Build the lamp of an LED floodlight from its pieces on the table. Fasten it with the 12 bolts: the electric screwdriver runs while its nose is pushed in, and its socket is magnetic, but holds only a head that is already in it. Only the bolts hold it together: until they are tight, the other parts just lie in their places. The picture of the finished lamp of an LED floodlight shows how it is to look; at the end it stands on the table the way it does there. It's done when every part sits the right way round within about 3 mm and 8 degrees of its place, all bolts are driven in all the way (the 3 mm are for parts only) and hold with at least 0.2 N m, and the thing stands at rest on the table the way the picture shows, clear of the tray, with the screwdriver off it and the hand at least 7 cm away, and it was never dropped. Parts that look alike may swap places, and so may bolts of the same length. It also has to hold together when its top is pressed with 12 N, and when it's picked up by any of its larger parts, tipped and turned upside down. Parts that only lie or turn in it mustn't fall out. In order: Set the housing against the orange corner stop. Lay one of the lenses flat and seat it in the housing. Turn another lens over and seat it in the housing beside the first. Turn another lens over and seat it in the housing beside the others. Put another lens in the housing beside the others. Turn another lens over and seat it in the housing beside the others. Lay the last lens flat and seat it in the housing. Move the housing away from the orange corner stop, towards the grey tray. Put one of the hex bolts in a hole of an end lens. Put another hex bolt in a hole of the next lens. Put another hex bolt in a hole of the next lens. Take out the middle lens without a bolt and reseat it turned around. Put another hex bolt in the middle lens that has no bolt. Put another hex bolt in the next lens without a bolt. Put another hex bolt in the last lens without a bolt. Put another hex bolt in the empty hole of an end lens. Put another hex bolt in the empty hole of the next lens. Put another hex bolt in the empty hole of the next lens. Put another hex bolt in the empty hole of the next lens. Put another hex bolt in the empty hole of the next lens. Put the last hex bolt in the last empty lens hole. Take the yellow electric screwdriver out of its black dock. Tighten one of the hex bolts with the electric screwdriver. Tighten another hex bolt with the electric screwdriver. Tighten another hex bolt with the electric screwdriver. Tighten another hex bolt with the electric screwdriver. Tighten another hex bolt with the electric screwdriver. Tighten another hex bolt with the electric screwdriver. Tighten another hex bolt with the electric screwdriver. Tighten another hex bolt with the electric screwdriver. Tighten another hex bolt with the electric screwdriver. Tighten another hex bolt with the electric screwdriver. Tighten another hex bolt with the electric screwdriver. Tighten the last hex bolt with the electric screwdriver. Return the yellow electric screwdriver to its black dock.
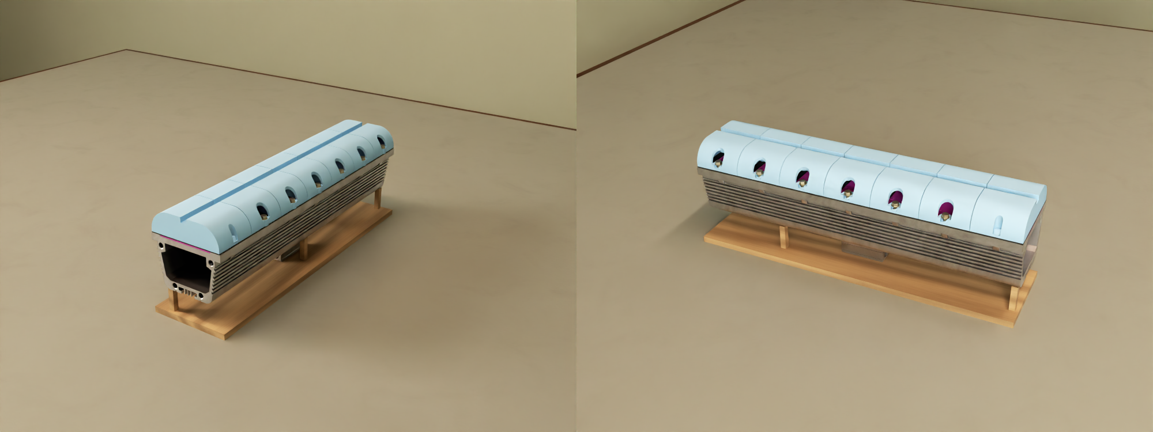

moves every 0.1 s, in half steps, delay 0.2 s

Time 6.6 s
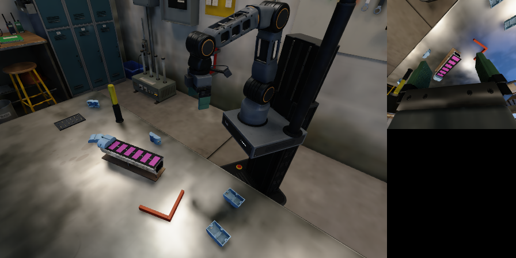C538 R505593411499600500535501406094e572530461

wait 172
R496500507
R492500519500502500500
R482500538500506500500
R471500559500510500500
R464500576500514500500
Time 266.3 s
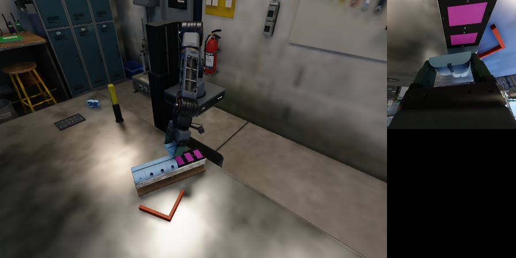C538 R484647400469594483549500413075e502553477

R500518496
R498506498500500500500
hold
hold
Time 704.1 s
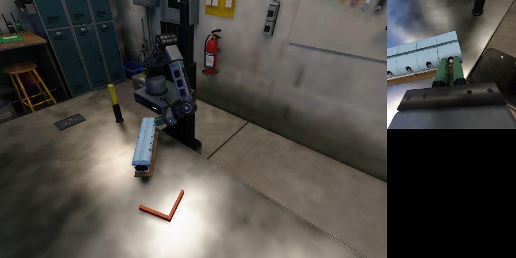C538 R453656464413549503502498600011e467570513

hold
hold
hold
hold
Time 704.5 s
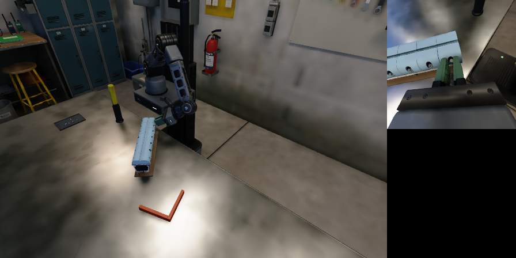C538 R453656464413549503502498600011e467570513

hold
hold
hold
hold
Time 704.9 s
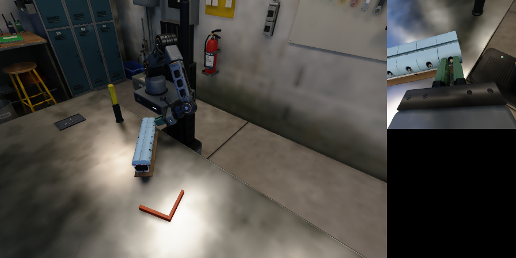C538 R453656464413549503502498600011e467570513

hold
hold
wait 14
R500496500
R504486501
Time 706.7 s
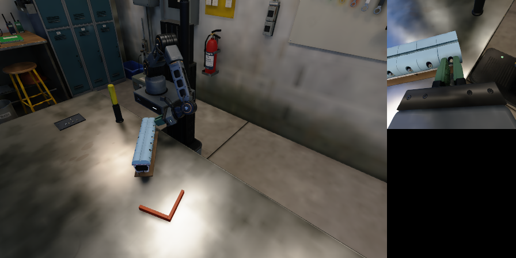C538 R453656464413549503502498600011e467570513

R503474502500502500500
R489458502499508497500
R469444503500512493500
R452434504499516490500
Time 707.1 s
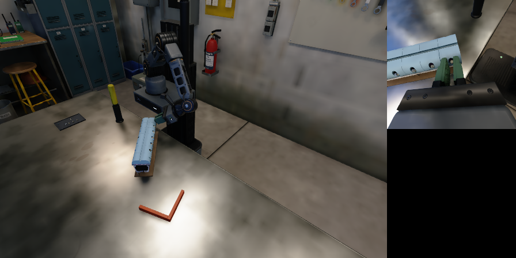C538 R452651464413550505505499600011e465567515

R443428506498520489500
R438426507498522489500
R433430506498522489500
R429438506496522488500
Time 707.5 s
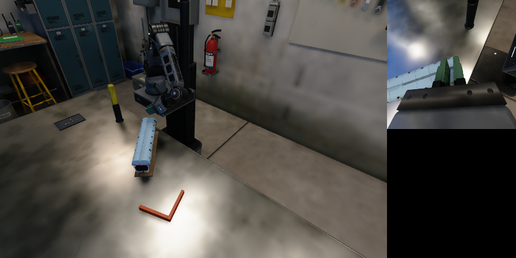C538 R440635465420557516519499598011e454557521

R423444507496524488500
R418452508494528487500
R415460506493528486500
R412466506493528486500
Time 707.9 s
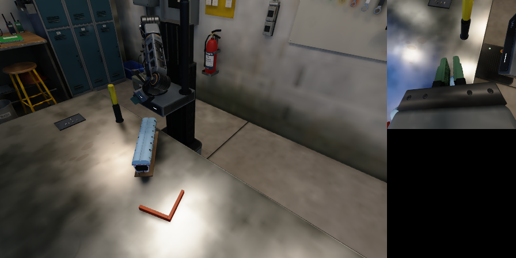C538 R423623467430566528537499593011e444552527

R411472508492530487500
R409480507492530487500
R409488507492530487500
R409494507489530488500
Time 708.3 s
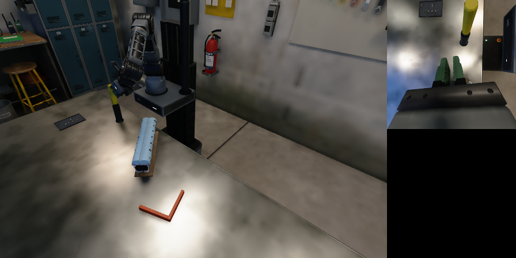C538 R403617469446575538557499582011e435550529

R409500507488530489500
R407508506486530488500
R406516505486530488500
R410522505487528491500
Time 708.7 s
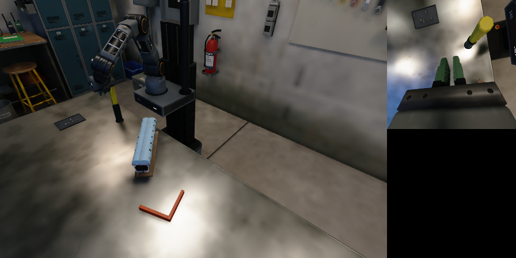C538 R382617470463583542575500567011e425552527

R415528506486528493500
R415534506486528493500
R413540507486528493500
R415548508484526494500
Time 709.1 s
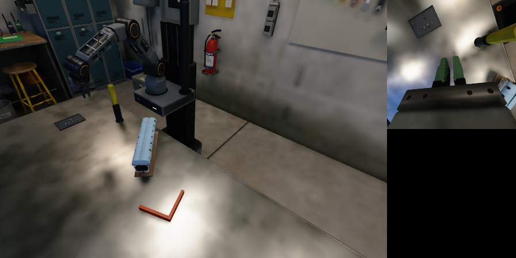C538 R363623471478589539587500548011e413558523

R420552509486526496500
R422556508486526496500
R423560507485526497500
R426564506487524498500
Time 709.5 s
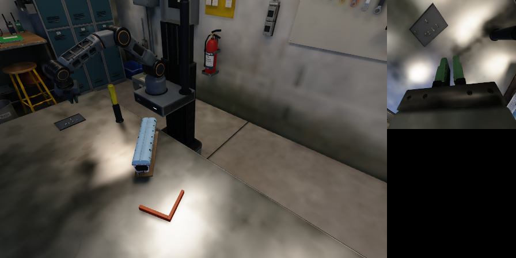C538 R345634473490594533596500530011e401566521

R432568505488522499500
R436574503488520499500
R442576505488518499500
R445580504487516501500
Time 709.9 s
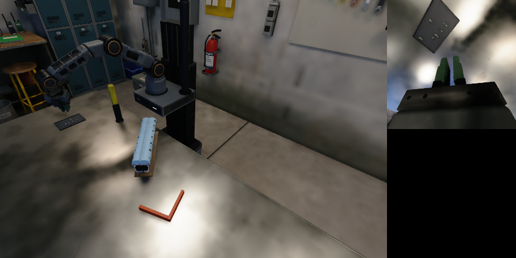C538 R329649475497597525599500512011e389578519

R447582503489516502500
R453576502490516501500
R460566500493514500500
R471548500494508501500
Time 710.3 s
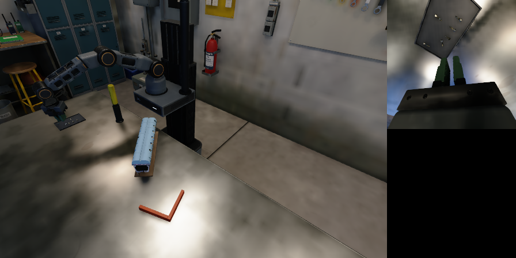C538 R317666476499599517600501499011e380593518

R483528501496504502500
R493510500497502501500
R498502499
hold
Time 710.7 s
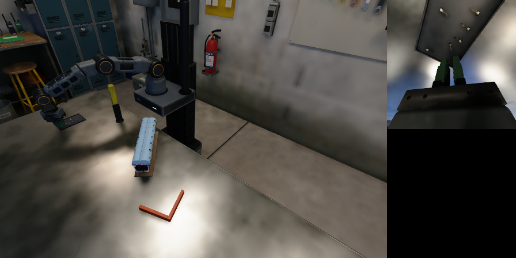C538 R313674476500599514600501495011e377600519

hold
hold
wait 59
R502500501497500501500
R501500503494502498500
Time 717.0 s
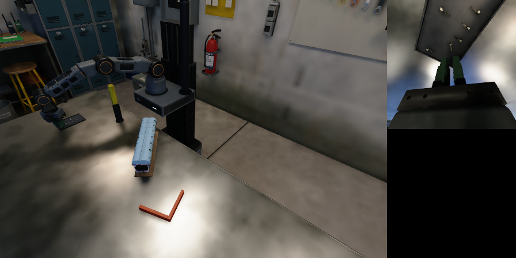C538 R313674476500599514600501495011e377600519

R501500506485502497500
R502502508474502495500
R502498511469502492500
R502498511467502492500
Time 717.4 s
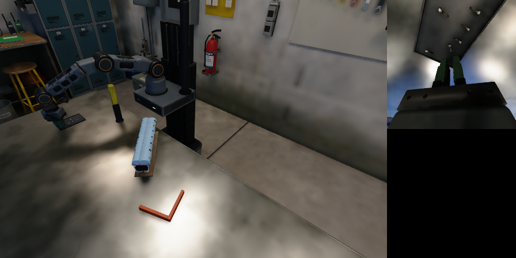C538 R313674477502600502600498494011e376595522

R502500511467502492500
R504500512467502492500
R501500510471502493500
R500498507477502494500
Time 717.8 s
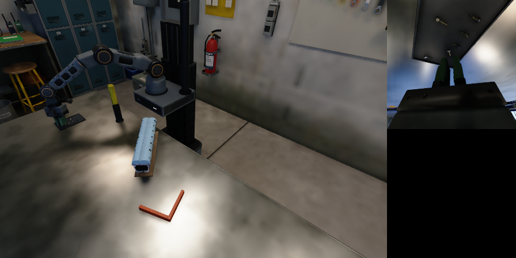C538 R314674479508597477599490494011e375588529

R501504506485502497500
R501508503
R500510500498500499500
R500510500
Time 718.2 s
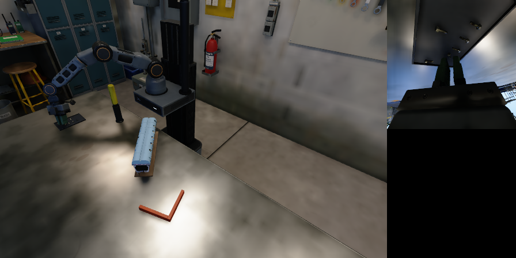C538 R314675481510593466599487494011e374587532

hold
hold
R500502500500500500489
hold
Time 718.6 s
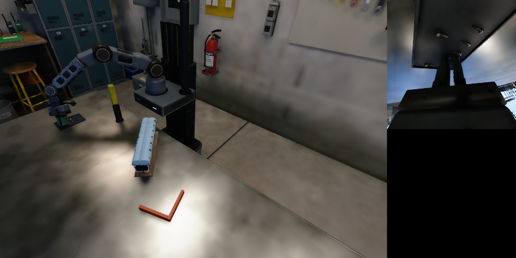C538 R314676481510593465599487494011e374587532

hold
hold
hold
hold
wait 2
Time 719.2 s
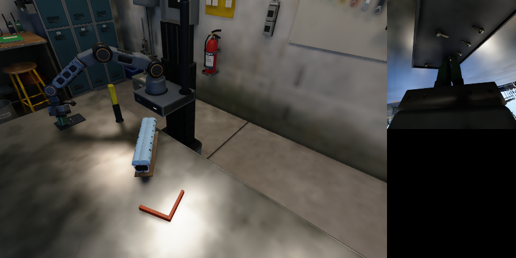C538 R314676481510593465599487494006e373587532

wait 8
R503494499
R506484499500502500500
R524478492507508500500
R550482486513514499500
R574486479518518498500
R588486477524522497500
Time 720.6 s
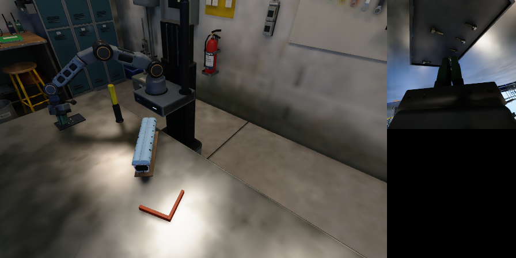C538 R318673480509594468599487490006e378581531

R594486474527526496500
R594486474526526493500
R589486475524526492500
R589486475526526491500
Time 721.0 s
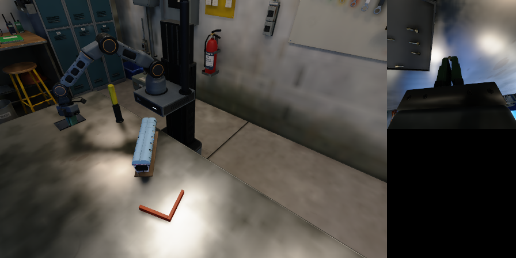C538 R337670474507598483595488470006e389572525

R586486471524526489500
R582486470522526488500
R578484470522528486500
R575486471522528486500
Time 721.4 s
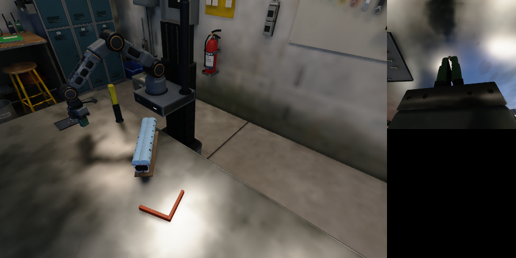C538 R356667468512599500586489450006e398569520

R574488468520526484500
R572486464518526483500
R568486463519526482500
R567486461518526481500
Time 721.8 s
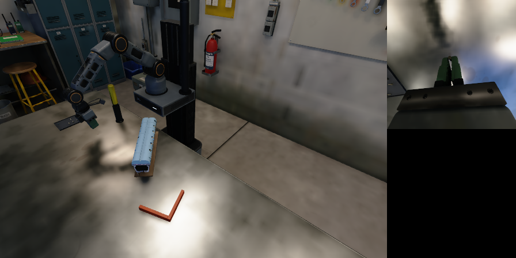C538 R373664461524596512572490432006e402571514

R567488458516526479500
R563488456515526481500
R561488452513528480500
R563486448513528477500
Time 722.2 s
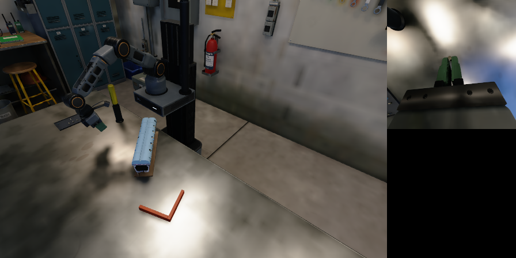C538 R388661452540590518556492417006e405577508

R563486446511528476500
R563486441509528475500
R563486438508526477500
R564486437507526476500
